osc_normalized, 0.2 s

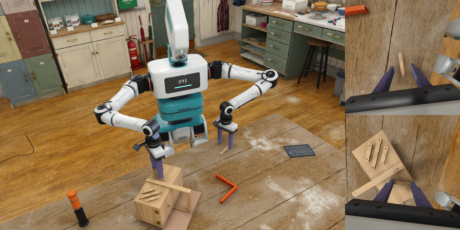R 513 -248 929, 0 0 -100, -97 -23 0, 60. L 302 197 804, 0 0 -100, -85 -53 0, 60. Base. Camera 1455 -338 1854, -82 16 -55, 25 97 -8

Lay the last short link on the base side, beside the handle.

[-0.008, 0.021, -0.014, 0.005, 0.004, -0.007, 0.22, 0.000, 0.000, 0.000, 0.000, 0.000, 0.000, 0.06, 0.000, 0.000, 0.000]
